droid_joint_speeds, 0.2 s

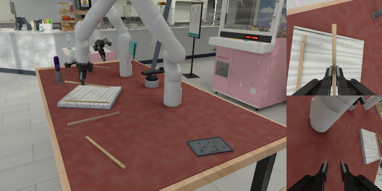R joints -43 27 28 128 -26 67 -121, 207 -440 138, 1 60 -80, 52 68 51, 31. L joints 7 38 -21 100 -13 36 12, 484 44 116, -1 -38 -93, -43 -83 35, 8. Camera 730 1251 489, -44 -82 -36, -88 47 0

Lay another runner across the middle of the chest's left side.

[0.04, -0.17, 0.31, 0.03, 0.17, -0.44, -0.26, 0.64, 0.72, 0.05, 0.60, -0.24, 0.62, 0.33, -0.49, 1.00]
